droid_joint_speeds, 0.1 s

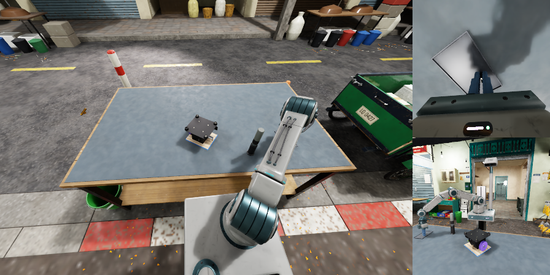R joints 37 65 -11 64 14 50 -24, 548 -448 15, 3 -1 -100, 44 90 0, 6. Torso joints 512. Base. Camera -1 142 758, 62 -6 -78, -10 -99 0

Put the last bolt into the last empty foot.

[-0.03, -0.13, -0.02, 0.03, -0.02, 0.11, 0.03, 1.00, 0.000, 0.000, 0.000, 0.00]
